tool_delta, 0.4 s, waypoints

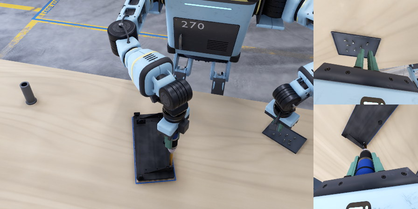R 55 776 580, 0 100 -1, 56 1 83, 35. L 485 909 748, 20 96 17, -65 0 76, 12. Base. Camera 959, 0 72 69, 100 -1 0

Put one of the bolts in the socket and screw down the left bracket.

R501501506500500500490 L500500500 B500500500
